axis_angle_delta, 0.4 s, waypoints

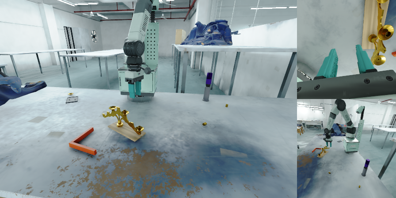R 349 55 156, 0 0 -100, 93 -36 0, 42. Camera 1032 231 401, -92 -14 -36, -15 99 0

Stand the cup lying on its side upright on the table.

position: -3.1 8.8 0.4; rotation: 0.02 0.01 1.00 16.5; gripper: 3.6
